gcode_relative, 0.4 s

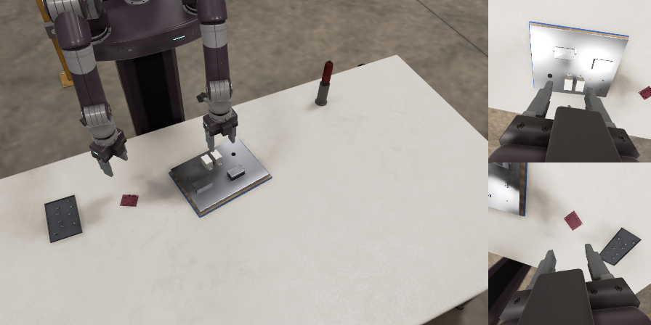R 436 -252 163, -2 0 -100, 59 -81 -1, 59. L 479 76 153, 1 0 -100, 10 -100 1, 64. Base. Camera 1300 -242 1193, -55 27 -79, 42 91 2

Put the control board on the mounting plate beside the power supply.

T1 G91 G1 X24.7 Y0.5 Z-80.1 A0.1 B-0.4 C21.4 S58.6
T2 G91 G1 X-38.1 Y75.2 Z42.2 A0.1 B0.2 C-2.6 S60.1
